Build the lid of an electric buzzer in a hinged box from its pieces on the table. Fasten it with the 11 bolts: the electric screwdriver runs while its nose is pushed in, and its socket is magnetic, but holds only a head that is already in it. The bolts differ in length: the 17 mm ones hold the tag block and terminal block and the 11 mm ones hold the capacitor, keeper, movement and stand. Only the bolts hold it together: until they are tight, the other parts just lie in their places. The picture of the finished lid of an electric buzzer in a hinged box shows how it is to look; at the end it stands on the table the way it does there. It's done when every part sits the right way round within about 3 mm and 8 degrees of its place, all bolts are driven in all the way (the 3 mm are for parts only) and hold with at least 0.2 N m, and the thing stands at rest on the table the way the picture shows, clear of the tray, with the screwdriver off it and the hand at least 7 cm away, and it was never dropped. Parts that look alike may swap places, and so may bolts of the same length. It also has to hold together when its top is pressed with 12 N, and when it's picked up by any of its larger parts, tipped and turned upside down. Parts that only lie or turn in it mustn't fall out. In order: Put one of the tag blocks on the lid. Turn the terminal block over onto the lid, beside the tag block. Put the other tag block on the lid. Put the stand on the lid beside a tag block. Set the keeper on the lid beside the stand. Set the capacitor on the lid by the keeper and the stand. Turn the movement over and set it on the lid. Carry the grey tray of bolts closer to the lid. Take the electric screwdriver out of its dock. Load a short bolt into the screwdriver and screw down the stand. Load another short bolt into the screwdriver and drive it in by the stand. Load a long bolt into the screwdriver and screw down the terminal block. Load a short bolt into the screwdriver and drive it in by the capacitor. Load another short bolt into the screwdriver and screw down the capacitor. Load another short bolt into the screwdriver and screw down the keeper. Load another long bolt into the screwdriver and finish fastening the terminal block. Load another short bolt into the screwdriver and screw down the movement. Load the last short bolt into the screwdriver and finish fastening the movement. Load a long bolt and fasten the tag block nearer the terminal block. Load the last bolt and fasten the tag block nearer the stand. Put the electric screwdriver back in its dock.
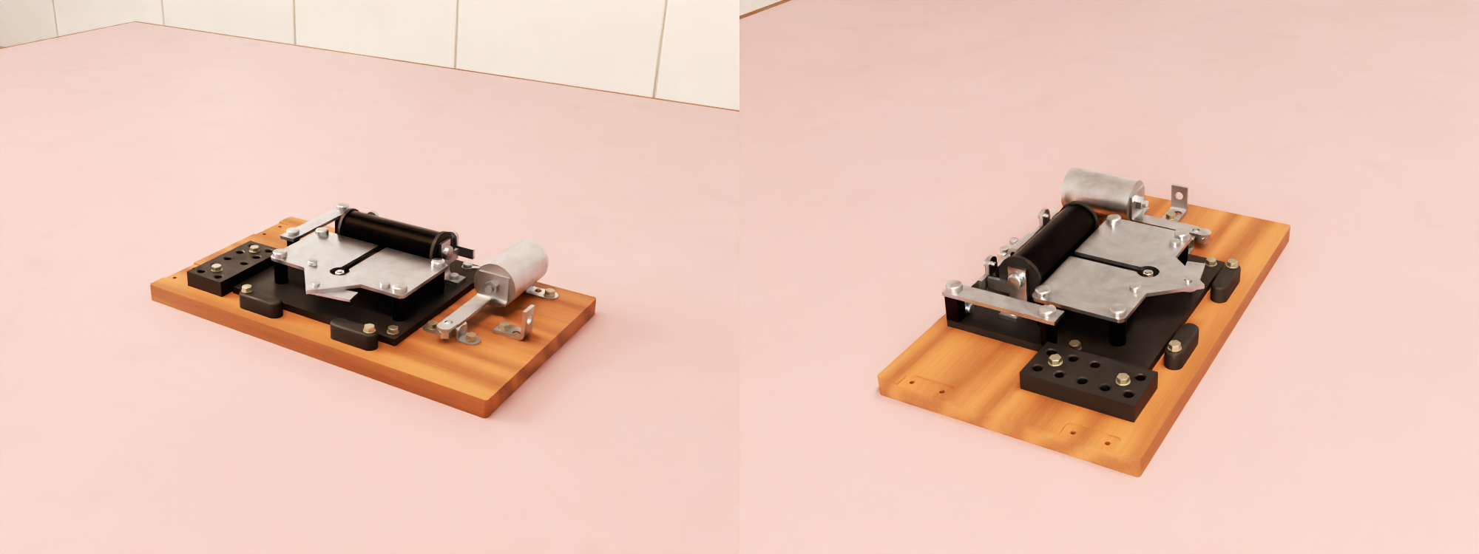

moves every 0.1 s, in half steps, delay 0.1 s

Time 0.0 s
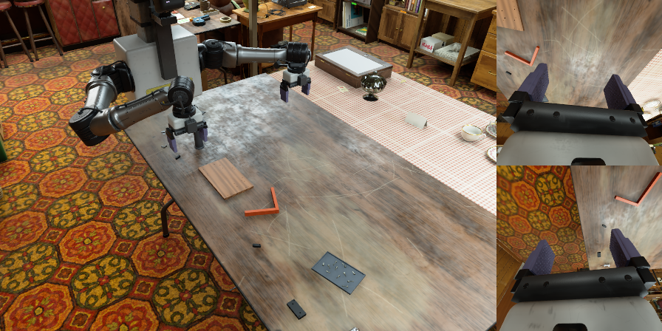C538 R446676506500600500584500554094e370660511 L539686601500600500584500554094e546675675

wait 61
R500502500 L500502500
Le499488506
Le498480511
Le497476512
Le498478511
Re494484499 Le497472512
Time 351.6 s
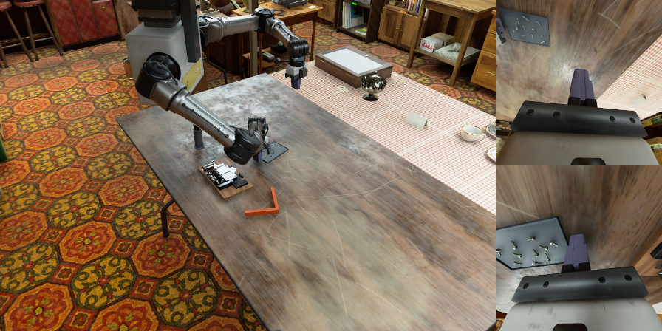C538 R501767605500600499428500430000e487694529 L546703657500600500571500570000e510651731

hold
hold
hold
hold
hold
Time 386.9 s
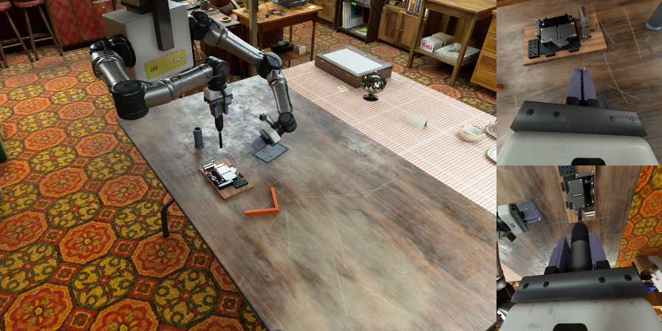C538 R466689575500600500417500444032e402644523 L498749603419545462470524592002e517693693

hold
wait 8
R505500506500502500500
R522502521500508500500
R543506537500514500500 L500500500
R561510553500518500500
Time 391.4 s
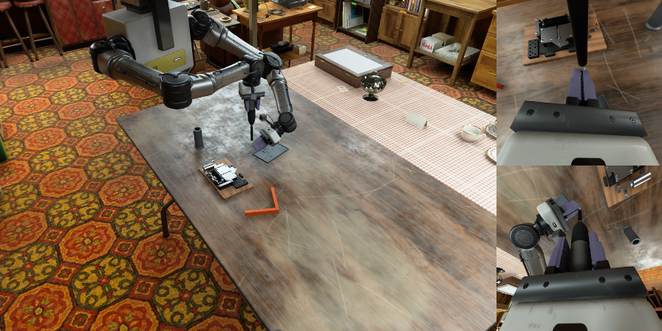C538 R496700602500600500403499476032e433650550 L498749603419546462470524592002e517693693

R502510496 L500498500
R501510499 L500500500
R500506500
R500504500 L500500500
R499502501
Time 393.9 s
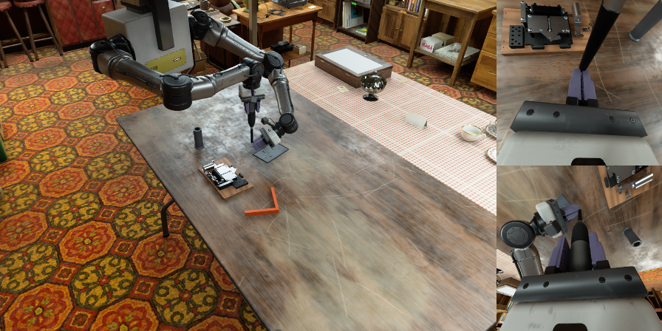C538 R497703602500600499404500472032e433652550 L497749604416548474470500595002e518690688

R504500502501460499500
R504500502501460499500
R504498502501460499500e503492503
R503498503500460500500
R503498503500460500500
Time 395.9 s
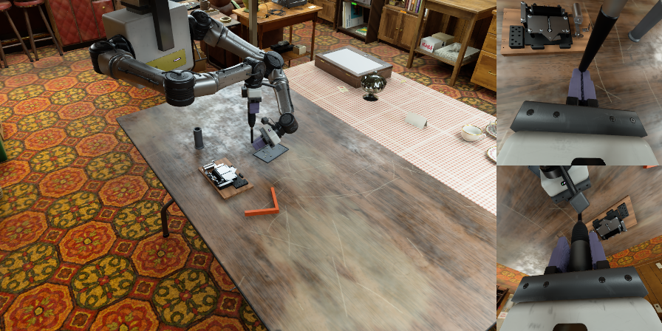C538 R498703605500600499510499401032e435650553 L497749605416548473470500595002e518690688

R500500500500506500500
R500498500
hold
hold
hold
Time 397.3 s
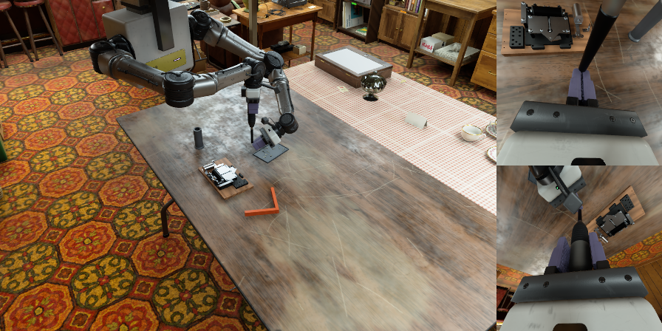C538 R498703605500600500490500401032e435650552 L497749604416548473470500595001e518690688

R500496497500538500500
R499496496500538500500
R499496499500540500500
R499496499
R500496500499500501500e501492501
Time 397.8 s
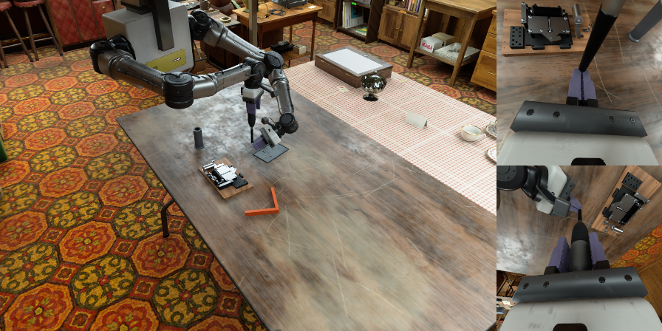C538 R498703604500600500455500411032e434651552 L497749604416548474470500595001e518690688

R500496500499490501500
hold
hold
hold
hold
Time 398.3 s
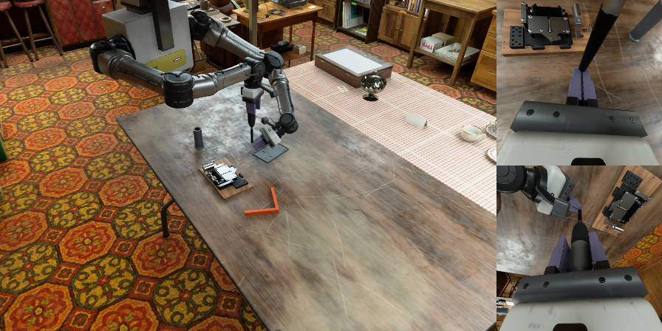C538 R497703604500600499456500410032e434651552 L497749604416548473470500595001e518690688

hold
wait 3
L500500500500500500514
L500502500500500500509
hold
hold
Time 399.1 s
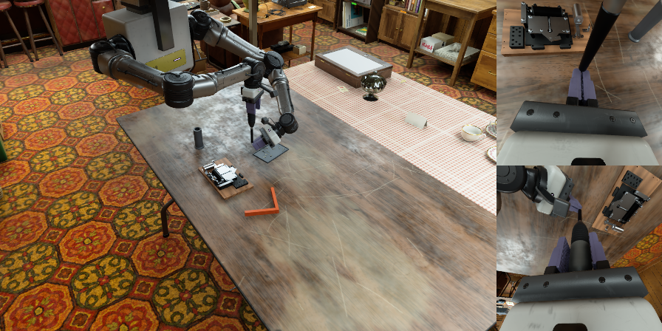C538 R497703604500600499456499410032e434651552 L497749604416548473470500595001e518690688

hold
L500498500
hold
hold
hold
hold
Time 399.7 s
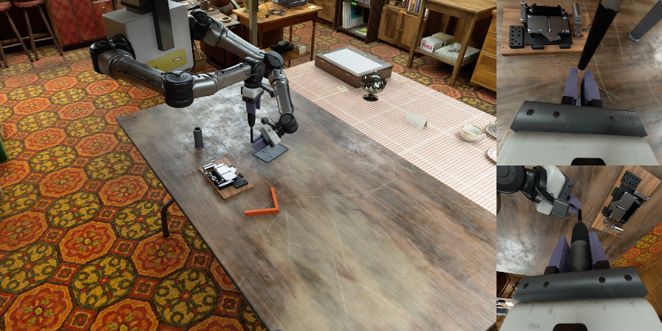C538 R497702604500600499456499410032e435650552 L497749605416548473470500595010e518690688

hold
hold
hold
hold
hold
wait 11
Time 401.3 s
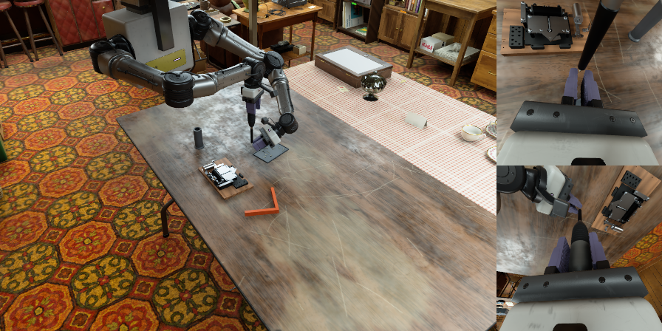C538 R497703604500600499456499410032e435650552 L497749605416548473470500595010e518690688

hold
hold
hold
hold
hold
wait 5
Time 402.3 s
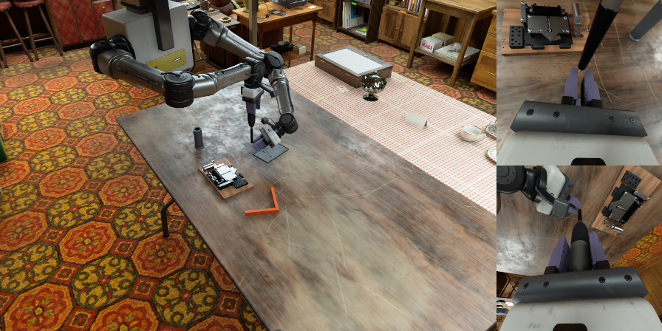C538 R497703604500600499456499410032e435650552 L497749605416548473470500595010e518690688

hold
hold
hold
hold
hold
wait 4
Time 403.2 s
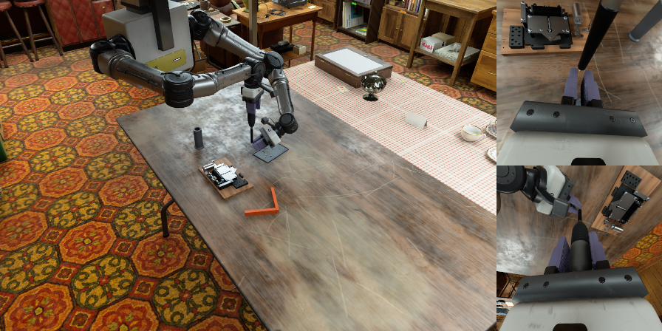C538 R497703604500600499456499410032e435650552 L497749605416548473470500595010e518690688

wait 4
R500494500 L504498502
R496474498 L522488506
R485462492 L539482513506500495500
R455480479 L542490515518498478500
R425510464 L533504515530494461500
R408526455e436510429 L528512515535492453500
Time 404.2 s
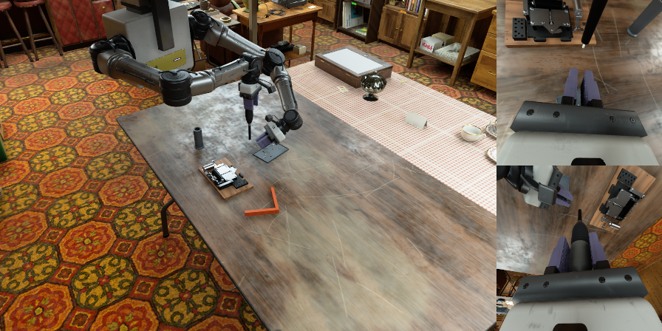C538 R493698602500600499456499410032e432648548 L503747607420554476469496595010e520686689

R407530456501500501500 L528512512536490450500e524442491
R407532456 L528512512534490449500
R412536459 L528512512533488447500
R434550471 L526514514531486446500
R464558485 L528510515530486444500
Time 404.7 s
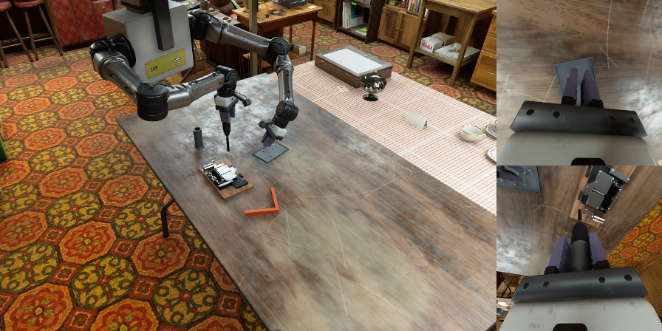C538 R470706591500600499456499410032e414652531 L511750611454589493456484588010e526673687

R486558494 L531506515527486444500
R494550497 L529506514524484444500
R500536500 L528510512522484444500
R500524500 L525516512519486447500e496490455
L520530509514490459500
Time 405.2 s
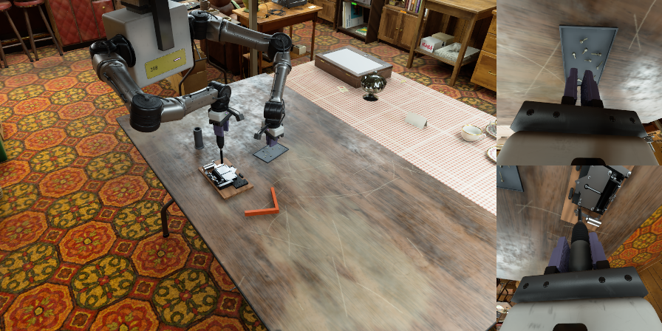C538 R465720589500600499456499410032e410660529 L518752614502599512438492578010e527666679

R501502499 L511544506509494475500
L504542504
L501528501500498497500
L501512499499500499500
hold
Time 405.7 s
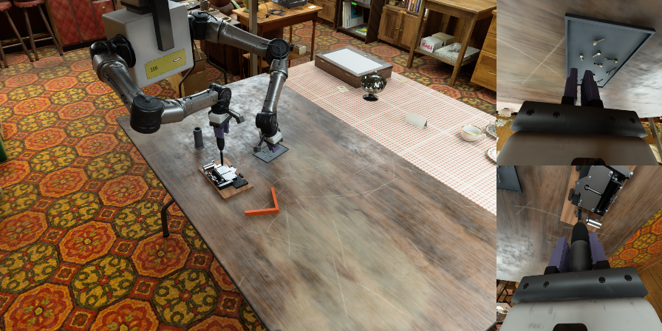C538 R465721589500600499456499410032e410661529 L521761616522596520433500574010e525670672

hold
hold
hold
hold
hold
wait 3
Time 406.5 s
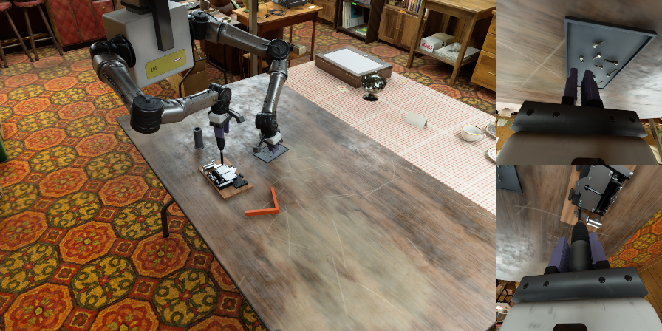C538 R465721589500600499456499410032e410661529 L521761616522596519433500574010e525670672

hold
hold
hold
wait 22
R500500500
R501504501
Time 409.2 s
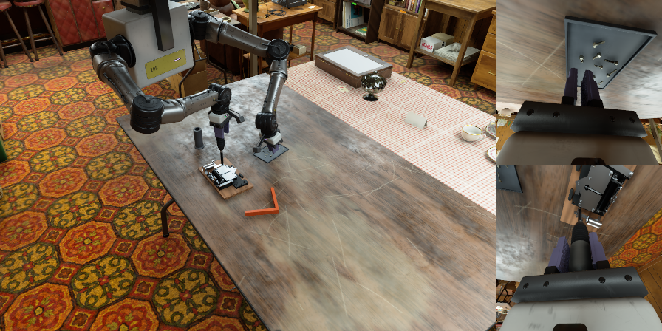C538 R465721589500600499456499410032e410661529 L521761616522596519433500574010e525670672

R501506501
R499504501
R499506501
R500508500
R500508500
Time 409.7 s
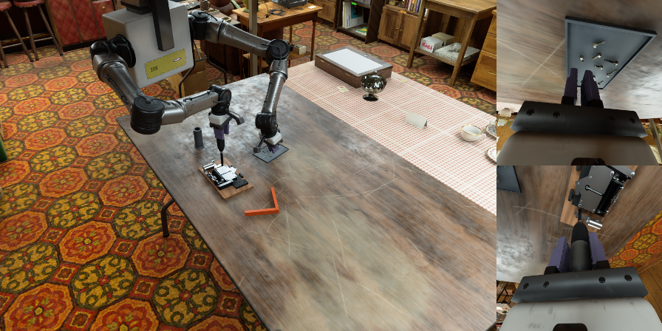C538 R465723589500600499456499410032e410662530 L521761616522596519433500574010e525670672

R500506500
R500504500
R500498500
hold
hold
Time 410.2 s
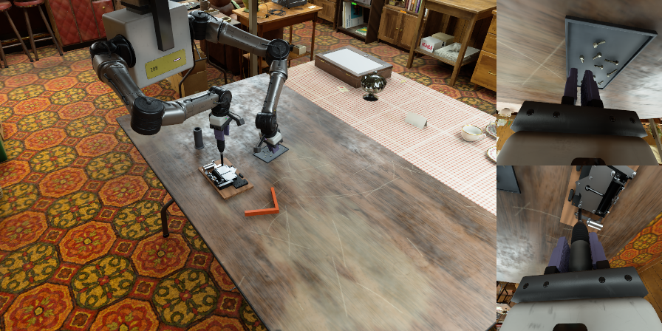C538 R465724589500600499456499410032e410663530 L521761616522596519433500574010e525670672

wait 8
R503500500
R504500502
R504500502
hold
R499500499
R492500497
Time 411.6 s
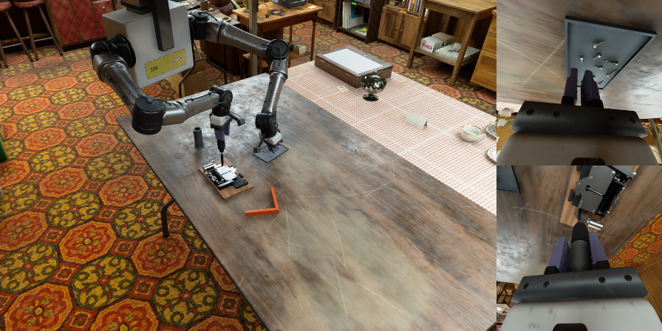C538 R465724589499600499456499410032e411663530 L521761616522596519433500574010e525670672

hold
hold
R499502501
R501502504
R500502506
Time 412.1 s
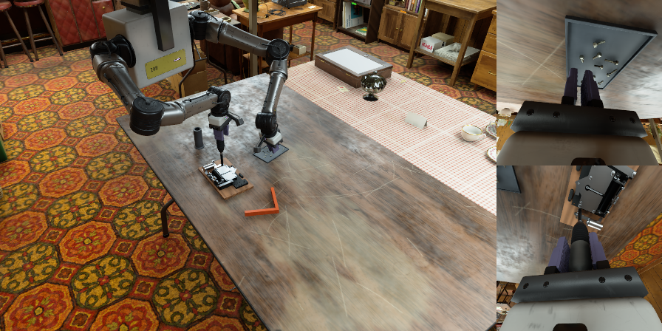C538 R464724589501600500456500410032e409663529 L521761616522596519433500574010e525670672

hold
R501502499
R503502492
hold
hold
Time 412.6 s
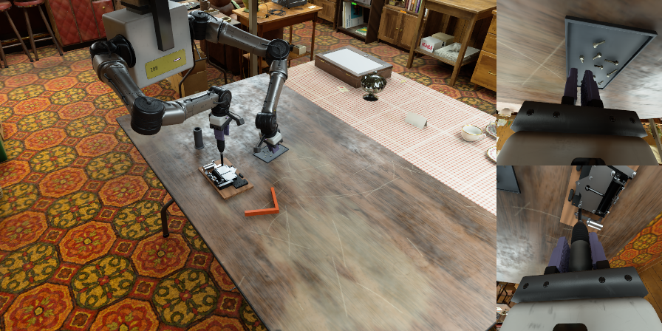C538 R465724589500600500456500410032e410663530 L521761616522596519433500574010e525670672

hold
R499502501
hold
R499502501
hold
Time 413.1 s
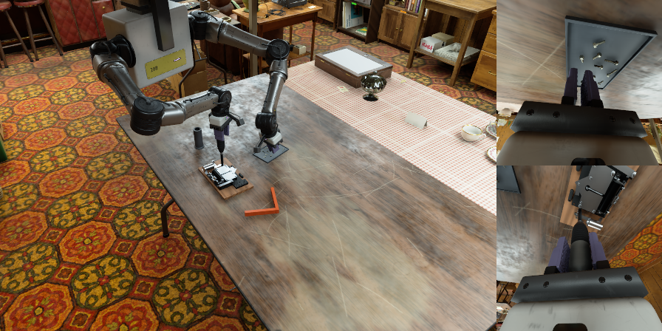C538 R465724589500600500456500410032e410663530 L521761616522596519433500574010e525670672

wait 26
R500504500
R500512500
R500516500
R500514500
hold
hold
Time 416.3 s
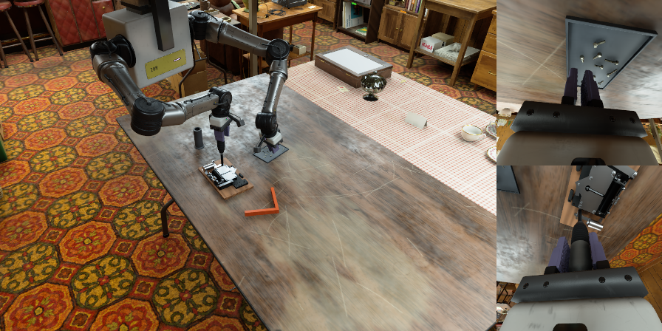C538 R465725589499600500456499410032e410663530 L521761616522596519433501574010e525670672

hold
hold
L499506501
L499518501
L499524501
